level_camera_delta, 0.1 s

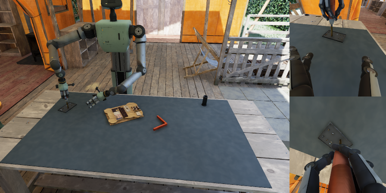R -719 861 1428, -5 100 3, 40 5 -91, 27, tips 0 -15 144, 23 -6 144, 0 29 147, -23 -2 145. L -493 899 1442, -90 42 8, 9 0 100, 126, tips 0 76 145, 23 -102 130, 0 -74 147, -23 -102 129. Base. Camera 987, 0 52 86, 100 0 0

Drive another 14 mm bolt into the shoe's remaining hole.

R507500492500464500485t500523489i500497499m500469487r500500500 L500500500t500500500i500498498m500500500 B500500500
